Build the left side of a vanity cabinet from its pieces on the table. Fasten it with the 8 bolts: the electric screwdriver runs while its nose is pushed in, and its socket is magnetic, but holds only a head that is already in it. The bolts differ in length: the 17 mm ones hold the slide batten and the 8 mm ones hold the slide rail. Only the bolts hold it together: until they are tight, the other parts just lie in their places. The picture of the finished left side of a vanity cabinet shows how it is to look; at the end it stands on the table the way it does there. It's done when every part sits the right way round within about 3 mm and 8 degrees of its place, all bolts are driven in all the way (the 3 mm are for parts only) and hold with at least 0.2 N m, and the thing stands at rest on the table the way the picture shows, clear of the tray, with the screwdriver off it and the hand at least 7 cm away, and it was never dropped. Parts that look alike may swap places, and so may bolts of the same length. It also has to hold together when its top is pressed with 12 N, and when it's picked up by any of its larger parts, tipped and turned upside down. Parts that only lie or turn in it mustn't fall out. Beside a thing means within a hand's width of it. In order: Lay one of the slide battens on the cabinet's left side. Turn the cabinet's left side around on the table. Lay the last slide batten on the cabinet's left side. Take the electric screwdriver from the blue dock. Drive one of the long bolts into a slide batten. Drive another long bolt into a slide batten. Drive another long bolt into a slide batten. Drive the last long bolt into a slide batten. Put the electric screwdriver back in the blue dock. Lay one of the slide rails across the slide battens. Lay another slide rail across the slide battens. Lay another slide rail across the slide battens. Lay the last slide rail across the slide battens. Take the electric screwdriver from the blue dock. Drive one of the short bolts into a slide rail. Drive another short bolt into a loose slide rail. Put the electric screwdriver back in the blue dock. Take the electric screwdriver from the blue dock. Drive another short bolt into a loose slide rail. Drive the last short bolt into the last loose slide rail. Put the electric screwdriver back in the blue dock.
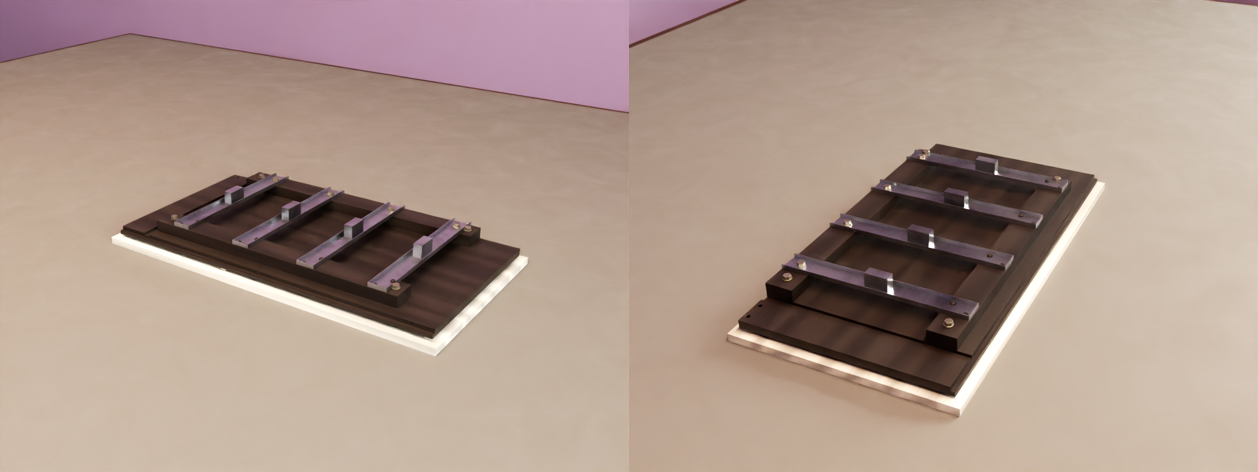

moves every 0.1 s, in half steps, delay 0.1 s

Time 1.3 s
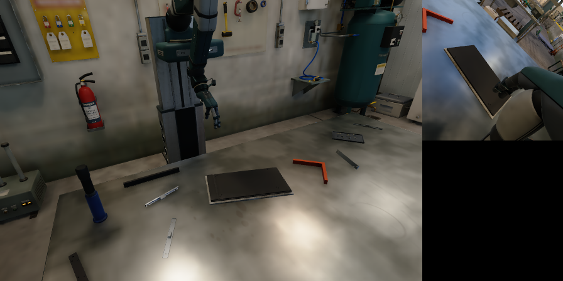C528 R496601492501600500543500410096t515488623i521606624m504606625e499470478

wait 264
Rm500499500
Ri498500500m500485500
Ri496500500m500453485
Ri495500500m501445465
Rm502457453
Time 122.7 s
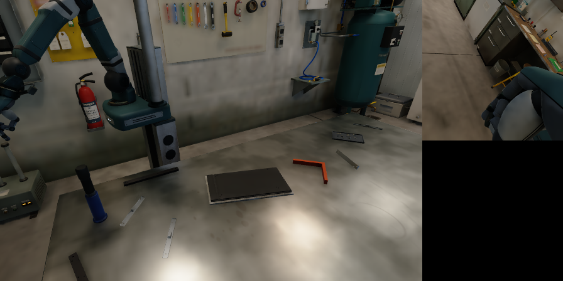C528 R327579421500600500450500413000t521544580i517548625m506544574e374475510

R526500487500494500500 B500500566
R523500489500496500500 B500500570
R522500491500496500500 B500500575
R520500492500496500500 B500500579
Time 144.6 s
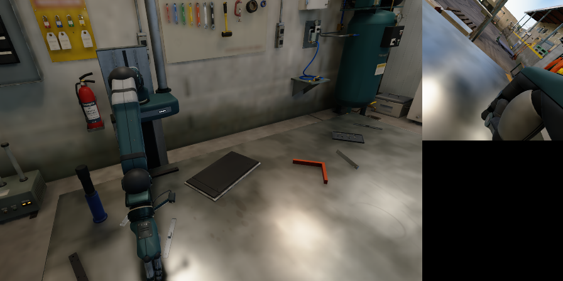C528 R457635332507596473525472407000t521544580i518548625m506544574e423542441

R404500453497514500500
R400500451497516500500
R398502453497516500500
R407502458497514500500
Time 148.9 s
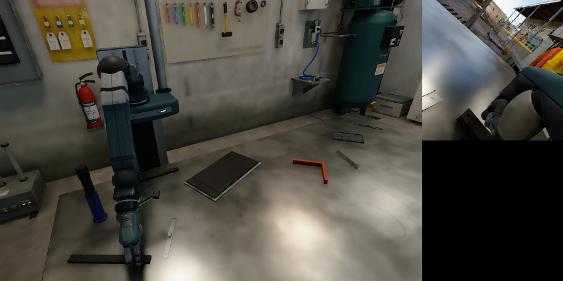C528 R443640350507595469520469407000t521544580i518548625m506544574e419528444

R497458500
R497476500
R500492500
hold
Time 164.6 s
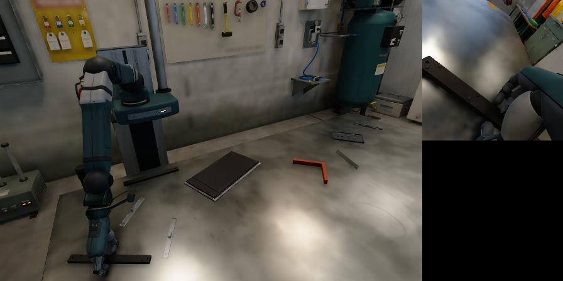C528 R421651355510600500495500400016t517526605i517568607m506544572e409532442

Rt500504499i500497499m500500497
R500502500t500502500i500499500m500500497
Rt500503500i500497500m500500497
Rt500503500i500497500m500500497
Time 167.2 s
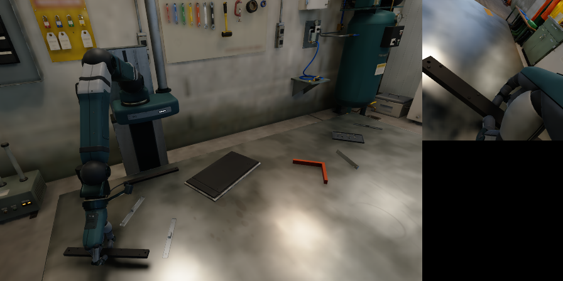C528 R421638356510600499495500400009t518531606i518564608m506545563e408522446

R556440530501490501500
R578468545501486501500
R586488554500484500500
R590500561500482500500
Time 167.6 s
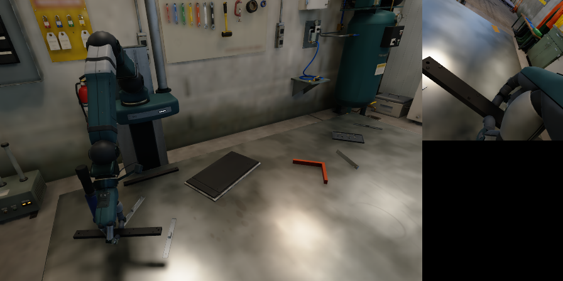C528 R437630366510600500506500400009t518531606i518564608m506545563e414512451

R590502564501482499500
R587504570501484499500
R582502571501482499500
R578502575500482500500
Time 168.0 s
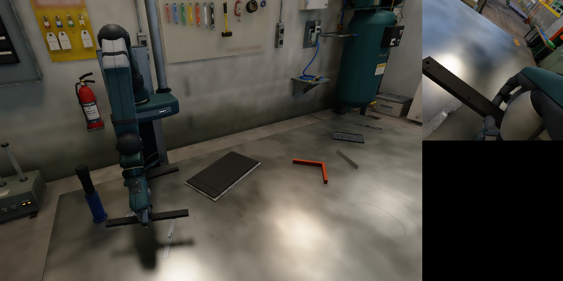C528 R452630378510600502517500401009t518531606i518564608m506545563e423508456

R575502575500482500500
R572502578500482500500
R569502577500482500500
R567502580503482500500
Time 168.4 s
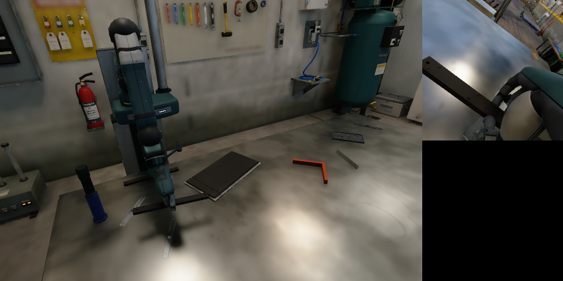C528 R466631394509600502530499405009t518531606i518564608m506545563e430504462

R564500583503482500500
R561498586500482500500
R558496588500480500500
R555494594500480500500
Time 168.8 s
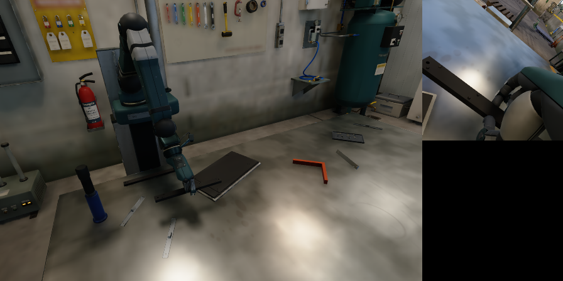C528 R480630413508600504545500410009t518531606i518564608m506545563e436501469

R550496601501480499500
R546500602501480499500
R542504601501480499500
R538504599500480500500
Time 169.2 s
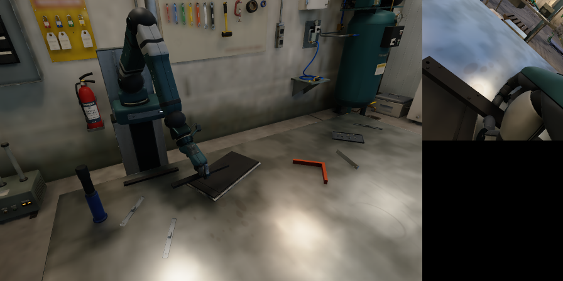C528 R488630431508600505555500417009t518531606i518564608m506545563e441497477

R532502599501480501500
R526500599501480501500
R521500596500480500500
R514500577500484500500
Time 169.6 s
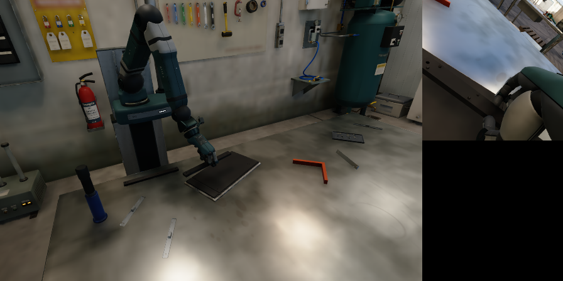C528 R493631451507600506567500426009t518531606i518564608m506545563e446495485

R508498555500488500500
R505498531
R504500513
hold
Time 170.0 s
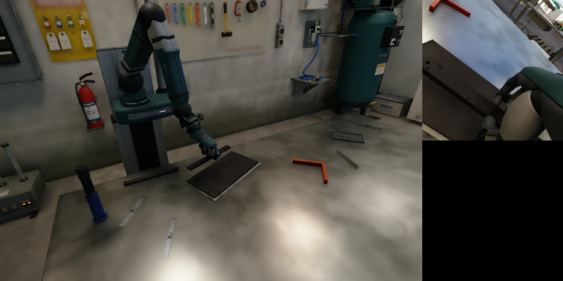C528 R494630458507600506571500430009t518531606i518564608m506545563e447494488

hold
Ri501494497
R500500500500500500500
R500500500
hold
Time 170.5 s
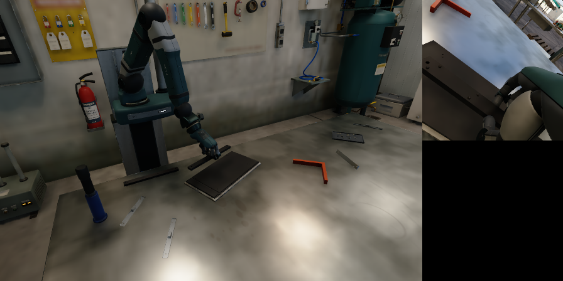C528 R494631459507600507571500430009t518531606i518563608m506545563e447494488

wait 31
R504500499
R517506492
R533514483500498500500
R552520474
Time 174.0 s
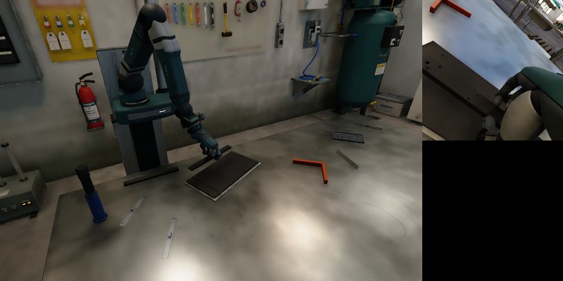C528 R497632457507600507572500430009t518531606i518563608m506545562e449496487

R566526468499498499500
R575528466500498497500
R575532466499498499500
R562532472499498499500
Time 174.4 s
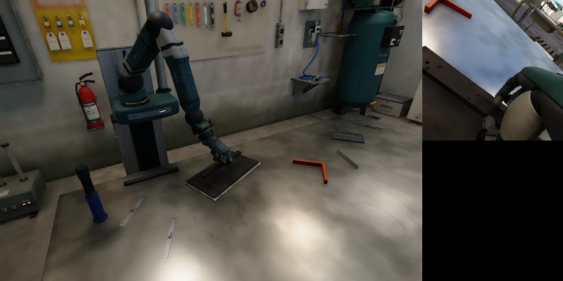C528 R512638450507599507573500431009t518531606i518563608m506545562e456505483

R546532479499498499500
R522530488
R506528495
R499518499
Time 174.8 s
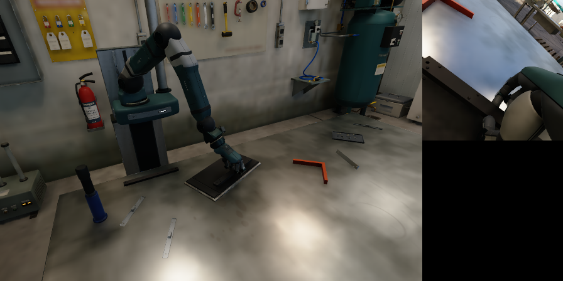C528 R518644447507600507573499432009t518531606i518563608m506545562e461512481

hold
hold
hold
hold
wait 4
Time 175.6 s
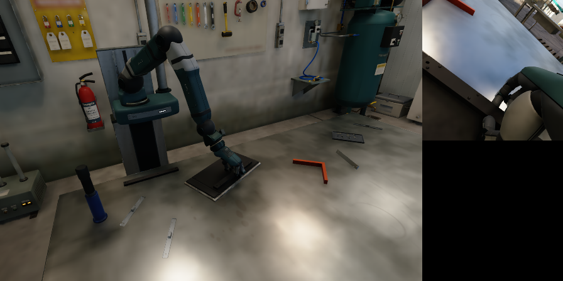C528 R518645447508599507573499432009t518531606i518563608m506545562e461513481

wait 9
R500500500
R501502499499500499500
hold
R500502497
Rt501505498
R500502500
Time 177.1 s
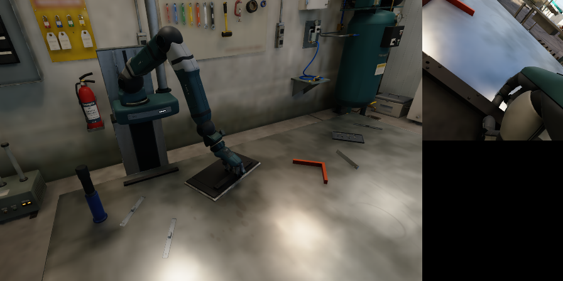C528 R518646446508599506573498432009t518531606i518563608m506545562e462513480

R501504501
R500504500
hold
R499502501
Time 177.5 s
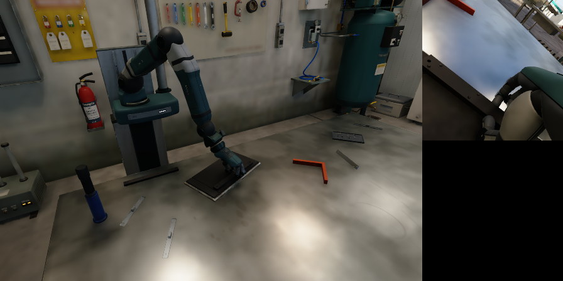C528 R518646446508599506573498432009t518531606i518563607m506545562e462514480

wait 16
R499500499
R499496499
hold
R500496497497496503500
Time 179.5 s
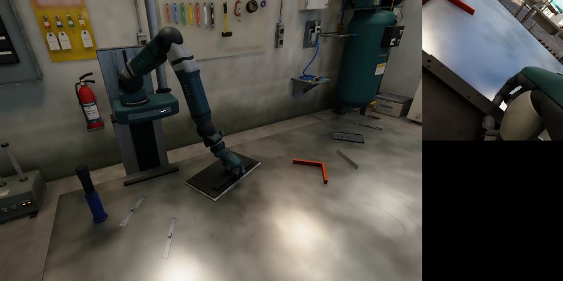C528 R518646447508599506573498432009t518531606i518563607m506545562e462514480

hold
R500498500499498501500
R500502500
R500504500
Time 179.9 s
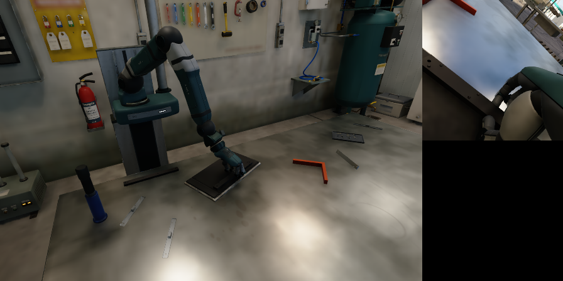C528 R518646446507600505575498434009t518531606i518563607m506545562e462513480

R500504500
R500504500
hold
hold
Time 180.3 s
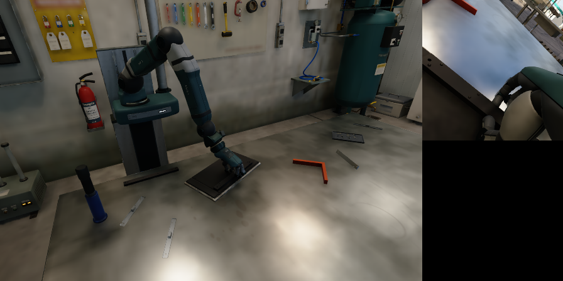C528 R518647446507600505575498434009t518531606i518563607m506545562e462514480

hold
hold
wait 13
Rt499503499i500497499
Rt500501500i500499500
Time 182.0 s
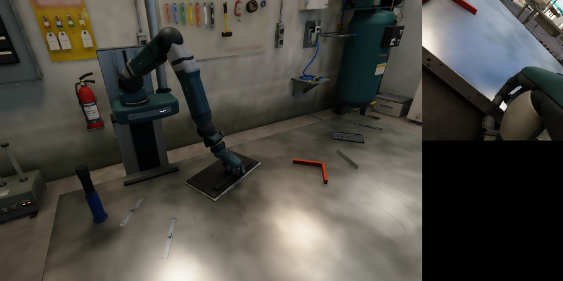C528 R518647446507600505575498434009t518531606i518563607m506545562e462514480

Rt500498500i500502500
Rt500496501i500504500
Rt499492501i499507500m500499502
Rt499492501i499507500m500499506
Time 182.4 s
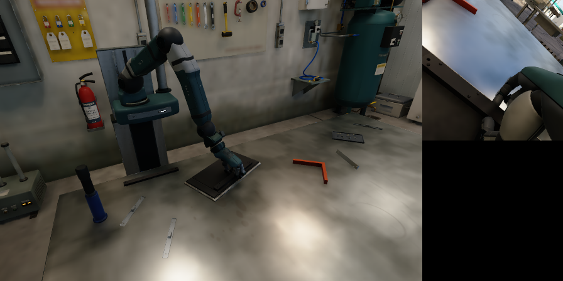C528 R518647446507600505575498434016t518526607i518568607m506545563e462514480

Rt498492501i499504500m500498507
Rt498495500m500499507
Rm500500506
hold
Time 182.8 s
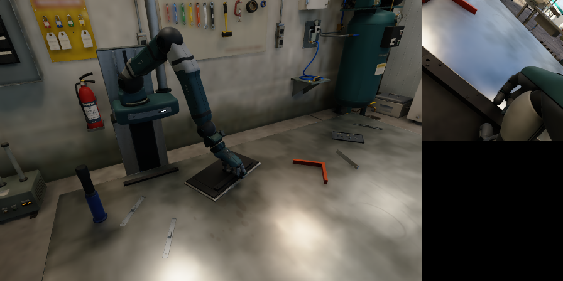C528 R518647446507600505575498434022t516520606i517571607m506543571e462514480

hold
Rt500500499m500500501
Rt500501500m500500501
hold
Rt501501500
Rt501502500
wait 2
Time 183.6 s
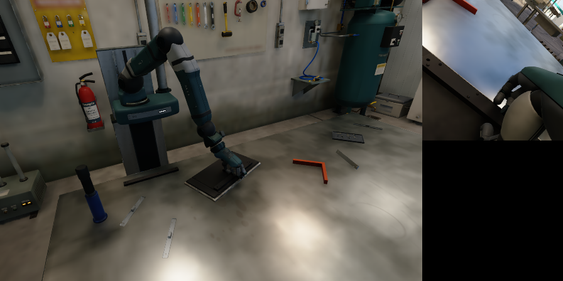C528 R518647446507600505575498434020t517523607i517571607m506544574e462514480

hold
Rt500501501
hold
hold
hold
Rt500501500
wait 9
Rt500500499
hold
hold
hold
hold
Rt500500501
hold
hold
hold
Rt500499500
hold
R497488500
R497468500
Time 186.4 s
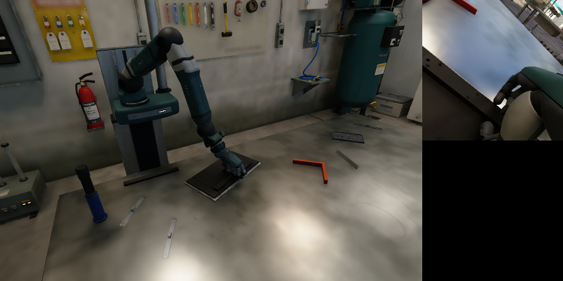C528 R518647446507600505575498434020t517523606i517571607m506544574e462513480

R499442499
R501420499
R501408499
R503406500
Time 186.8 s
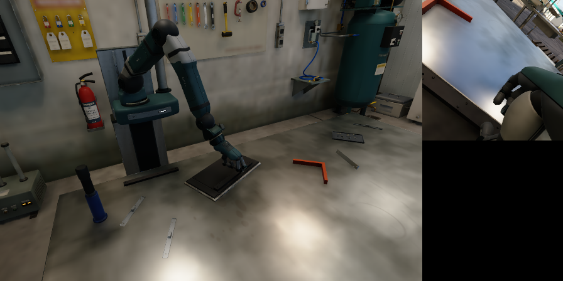C528 R518633446507600505575498434020t517523606i517571607m506544574e455502485

R503406500
R499406501
R473424500500500503500
R438452501498502504500
